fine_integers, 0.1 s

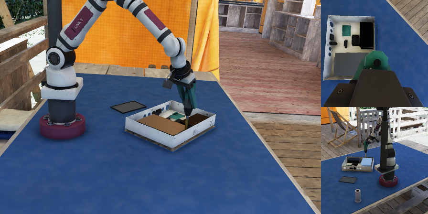R 473 -61 160, 33 32 -89, 70 -72 0, 34. Camera 283 -1167 557, 7 93 -35, 100 -5 8
47311,-6062,15966,-26785,-10903,-6568,3402

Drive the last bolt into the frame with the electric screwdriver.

47260,-6147,15666,-26806,-10890,-6553,26
